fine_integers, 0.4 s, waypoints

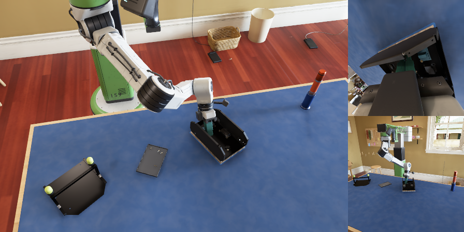R 560 410 803, 42 8 -90, -90 -9 -42, 5. Base. Camera 1301 102 1819, -65 13 -75, 19 98 0
56002,40964,80341,-20550,18535,-3750,509,0,0,0

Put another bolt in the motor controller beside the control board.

56056,40965,79683,-20586,18581,-3659,21,0,4,0
